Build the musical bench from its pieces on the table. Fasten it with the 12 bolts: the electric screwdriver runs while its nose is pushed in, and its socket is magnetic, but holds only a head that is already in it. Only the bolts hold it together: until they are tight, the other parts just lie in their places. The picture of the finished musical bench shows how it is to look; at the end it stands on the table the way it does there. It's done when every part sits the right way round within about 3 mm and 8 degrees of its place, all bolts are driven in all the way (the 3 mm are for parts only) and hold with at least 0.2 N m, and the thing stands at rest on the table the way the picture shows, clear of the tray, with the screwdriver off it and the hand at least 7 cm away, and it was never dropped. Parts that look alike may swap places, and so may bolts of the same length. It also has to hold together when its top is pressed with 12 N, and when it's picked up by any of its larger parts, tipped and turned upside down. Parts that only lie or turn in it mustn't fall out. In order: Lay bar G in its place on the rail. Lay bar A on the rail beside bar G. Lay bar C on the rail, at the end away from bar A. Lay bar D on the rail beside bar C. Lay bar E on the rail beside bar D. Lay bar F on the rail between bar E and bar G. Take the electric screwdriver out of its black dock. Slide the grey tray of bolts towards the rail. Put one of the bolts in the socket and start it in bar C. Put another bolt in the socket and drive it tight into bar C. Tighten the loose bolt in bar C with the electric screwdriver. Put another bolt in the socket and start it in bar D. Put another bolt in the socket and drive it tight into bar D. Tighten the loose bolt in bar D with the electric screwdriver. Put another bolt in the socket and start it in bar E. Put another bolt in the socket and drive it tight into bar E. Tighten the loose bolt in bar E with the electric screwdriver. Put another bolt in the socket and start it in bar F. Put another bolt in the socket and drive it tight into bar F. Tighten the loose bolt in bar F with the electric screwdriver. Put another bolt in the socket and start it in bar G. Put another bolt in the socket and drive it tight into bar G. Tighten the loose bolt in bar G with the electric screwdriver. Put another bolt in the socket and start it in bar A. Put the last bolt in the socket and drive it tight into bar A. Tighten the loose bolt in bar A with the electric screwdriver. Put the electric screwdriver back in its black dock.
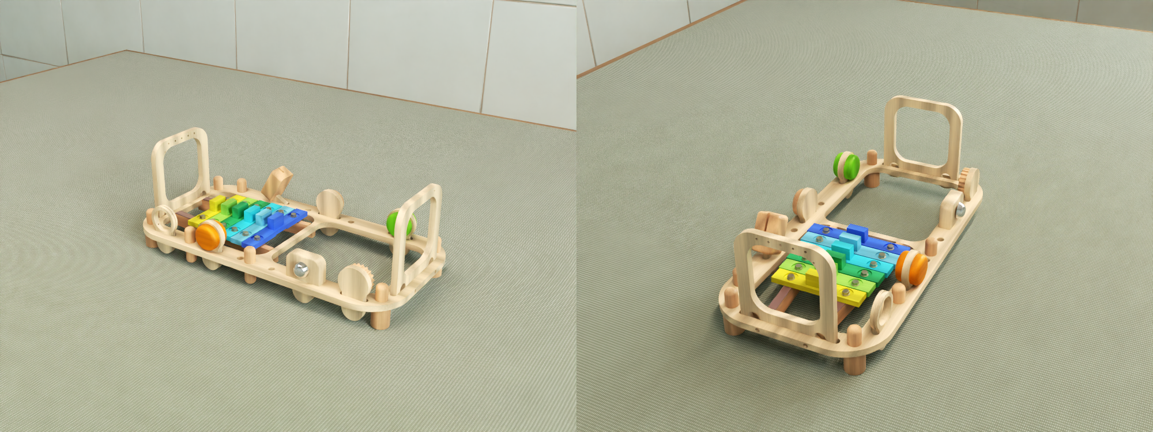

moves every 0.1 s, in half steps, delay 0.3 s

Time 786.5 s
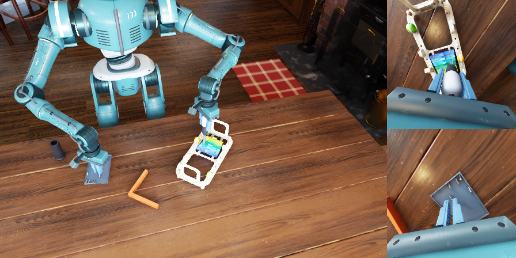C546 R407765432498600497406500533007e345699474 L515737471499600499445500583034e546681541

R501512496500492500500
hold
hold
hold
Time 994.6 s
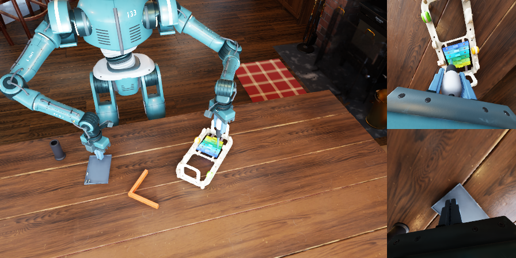C546 R402769455502600503591500458002e335687471 L530737468499600499445500583034e543688542

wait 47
R500496498
R502490498 L500510502
R504484499500508502500 L500508502
R506480501500520502500 L498504500502500498500
R511480502498538502500 L492502500503500493500
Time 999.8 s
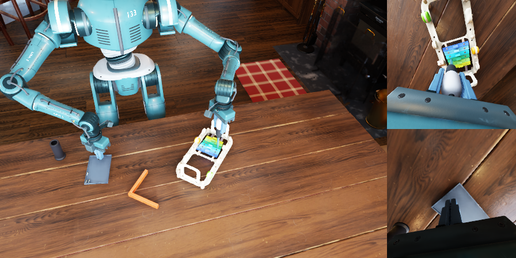C546 R402768455502600503591500458002e335687471 L530737468499600499445500584034e543688542

R515482503496556503500 L486502501502500487500
R519488504495574505500 L476504501502500479500
R521492504495588507500 L469504498503500473500
R521498504495596507500 L463508497504502467500
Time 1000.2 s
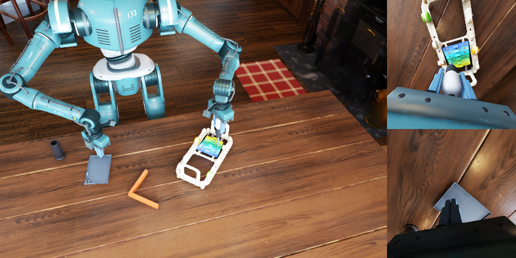C546 R404764455501600502581500441002e335686471 L529737467502600500445501583034e543688541

R521500504498598509500e534520496 L461510499501500465500
R521500504498598509500 L463510499502500467500
R523500506500598508500 L464508501501500471500e477504466
R524500508502598508500 L471500499502500479500
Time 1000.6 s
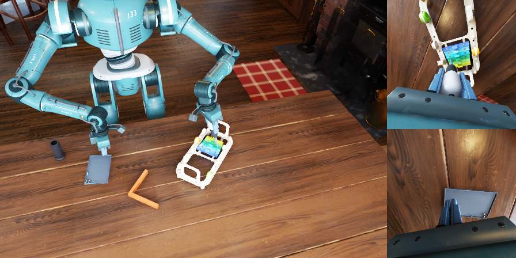C546 R409763456496600499529500404002e340690471 L523737467525597502447512584034e540690536

R524498508503600507500 L478490500499500486500e492486477
R524498508503600507500 L485474499501500494500e503474483
R526498509505600507500 L489454498501500504500e512462488
R526500509507598505500 L494436499500500512500e519450492
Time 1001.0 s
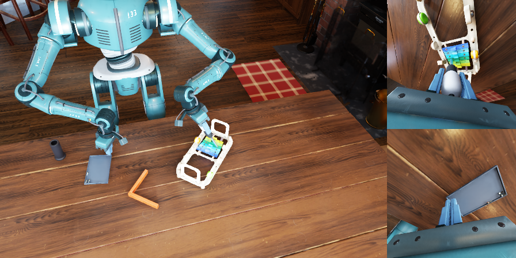C546 R415762457491599504460500409002e348695470 L517738467543590503450522584034e535691529

R528500509507598503500 L492426500499500515500e524438497
R528498507509598502500 L488426500498500523500e525436503
R528498507511598502500 L484434499498498533500e524440510
R530498508518594499500 L475450497498492541500e523450516
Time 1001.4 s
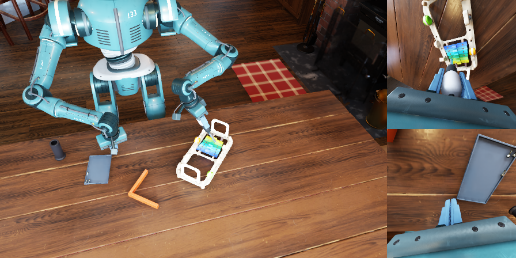C546 R421762458493599515409500458002e353699472 L515728467540592502449520584034e537684526

R532496510525588493500 L465468497496484544500e518468517
R532494510536578487500 L449482500495474536500
R532494510541568480500 L439488499495464527500
R530494508542554474500 L428498497497456517500
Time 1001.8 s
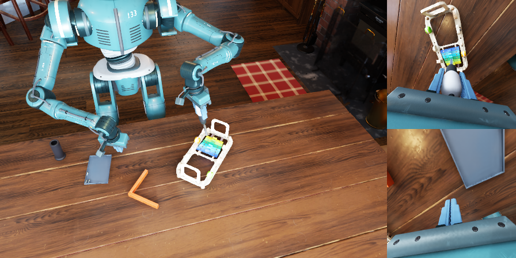C546 R427762459507596526403500526002e353704475 L510716466516599501443508581034e542672528

R528492507537544469500 L418502495499448506500
R527490505534538465500 L412506496500444500500
R525492503532538465500 L414508496500444500500
R523492502528536464500 L416510496500444500500e463506456
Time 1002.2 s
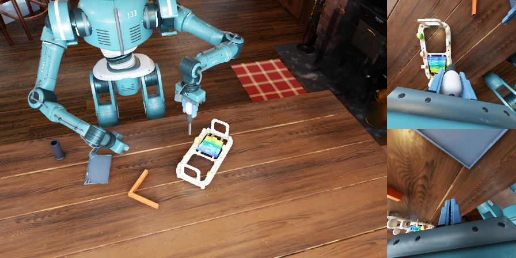C546 R433760461537583543425499566002e351710481 L496715466499600500422499562034e541672527

R523492502524534465500 L418510497500444500500e463490456
R522490500521532463500 L416508496500444500500
R524490499520532464500 L420508495500444502500e453504456
R533490500516532464500 L426508494500448502500
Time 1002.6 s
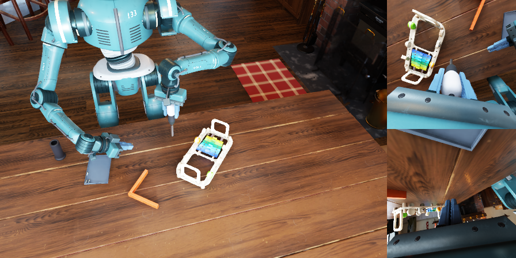C546 R438759461567559544445499584002e347717489 L479717465500600500403500526034e533675517

R541490502514530465500 L431504493500454500500
R548494505509522472500 L448504496500466500500
R549502509505514483500 L468504502498478500500
R547504511e526508507 L484502503498488500500
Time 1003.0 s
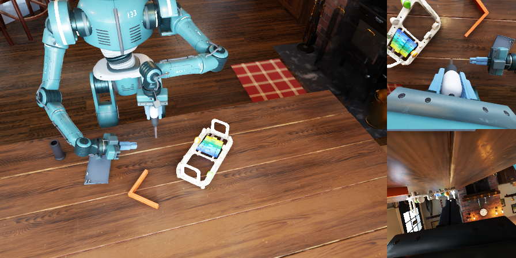C546 R443757461588534533466499594002e347724500 L463718463499600500401499488034e524675508

R539504511
R528502507
R515502505 L500498500
R507500505
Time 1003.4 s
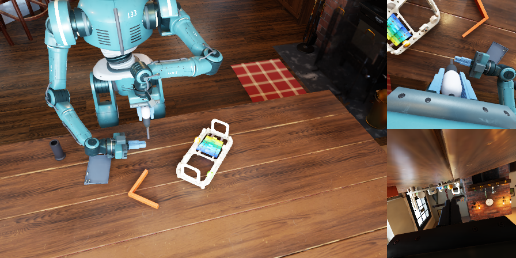C546 R453757463594523526474499596002e353728506 L456719463500600499404499473034e519676504

R502500502
hold
hold
hold
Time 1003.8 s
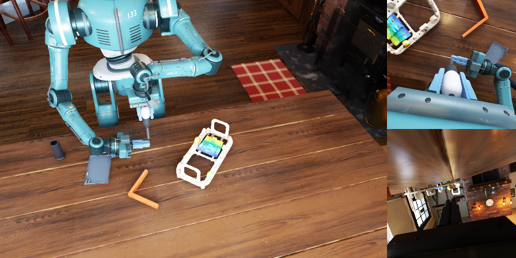C546 R456757464594523526474499596002e355728505 L456719463500600499404499474034e518676504

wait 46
L500502500
L500512502
L500518502
L500518502
L500512500
L500508500
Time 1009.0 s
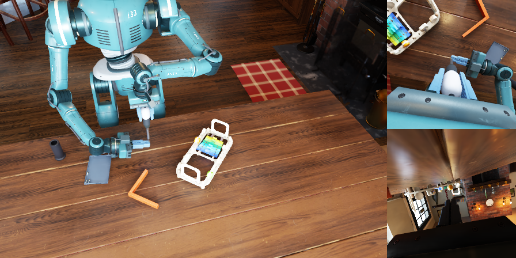C546 R456757464594523526474499596002e355728505 L456721464500600499404499474034e518677505

L500504500
hold
hold
hold
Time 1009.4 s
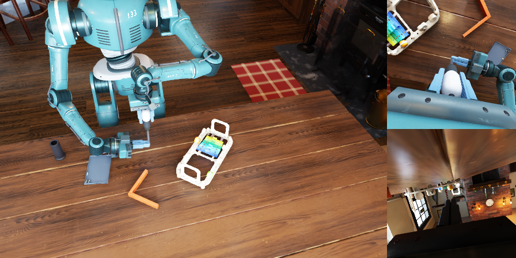C546 R456757464594523526474499596002e355728505 L456724464500600499404499474034e519679505

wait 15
L500500502
L500502502
L500504500
hold
L500502500
hold
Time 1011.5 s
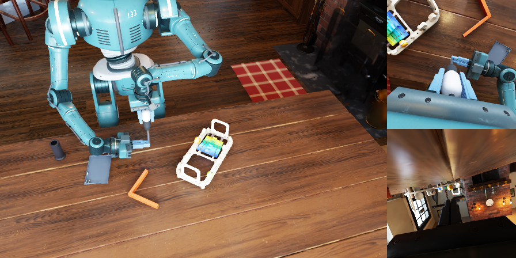C546 R456757464594523526474499596002e355728505 L456724464500600499404499474034e519679505

L500502500
L500498500
hold
hold
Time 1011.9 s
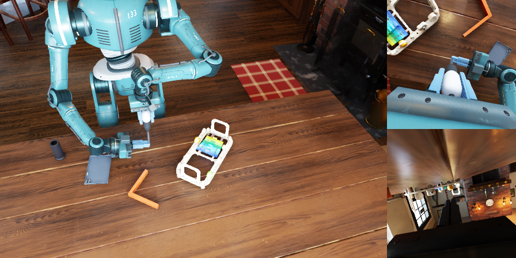C546 R456757464594523526474499596002e355728505 L456725464500600499404499474034e519679505

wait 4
L500500498
hold
L502502500
hold
L500500502
hold
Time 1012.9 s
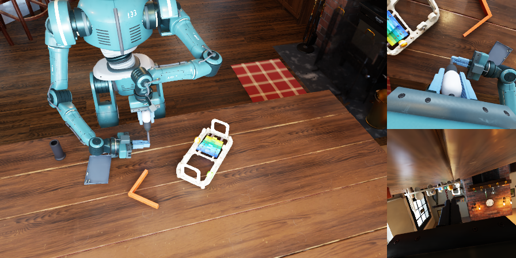C546 R456757464594523526474499597002e355728505 L456725464499600499404499474034e519679505

L498498500
hold
L498500498
L500500498
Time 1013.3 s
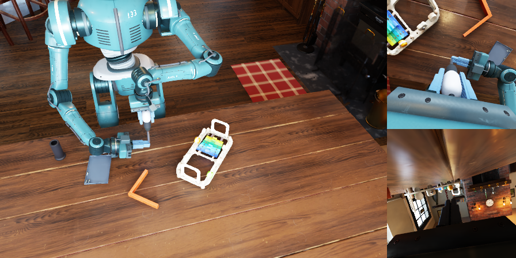C546 R456757464594523526474499596002e355728505 L456725464499600499404499474034e519679506

L502500498
hold
L502500502
hold
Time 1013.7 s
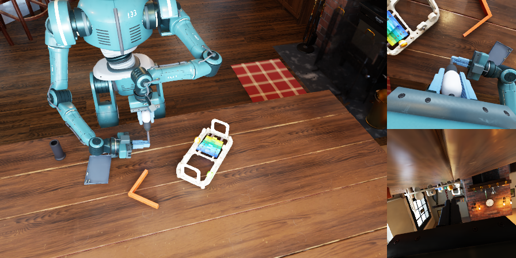C546 R456757464594523526474499597002e355728505 L456725464500600499404500474034e518679505

hold
L500500500
hold
hold
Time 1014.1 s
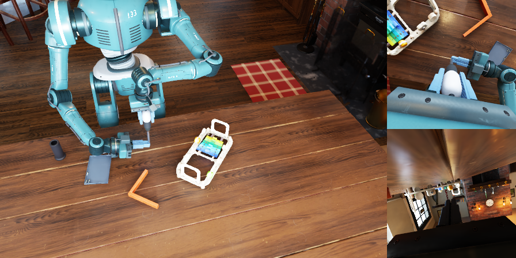C546 R456757464594523526474499596002e355728505 L457725464499600499404499474034e519679506

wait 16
L500500500500510500500
L500500500500524500500
L500500500500534500500
L500500500500538500500
L500500500500540500500
L498500500500538498500
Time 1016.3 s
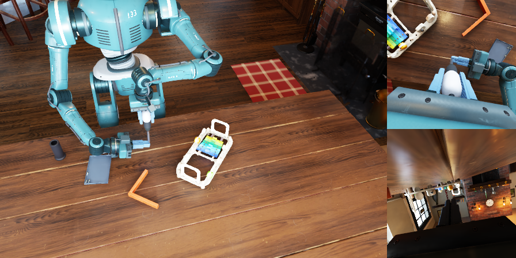C546 R456757464594523526474499596002e355728505 L456725464499600499401499485034e519679506

L498500500500538498500
L500500500500538500500
L500500500500538500500
L500500498500538500500
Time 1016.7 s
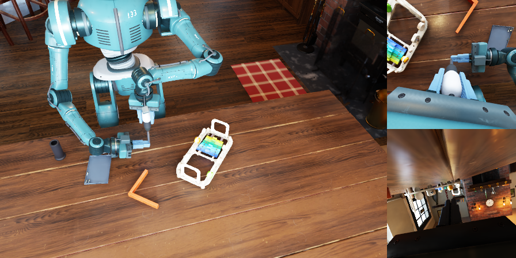C546 R456757464594523526474499596002e355728505 L456725464499600499400499509034e519678505

L500500498500538500500
L498500498500538500500
L500500500498538500500
L500500502498538500500
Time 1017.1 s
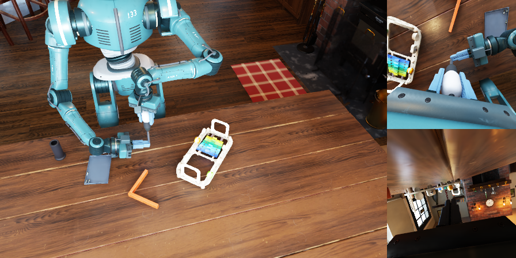C546 R456757464594523526474499596002e355728505 L456725464499600500407499537034e519677505

L500500502498536500500
L496500501500538498500e499488496
L496498501500538498500
L500498500500538500500
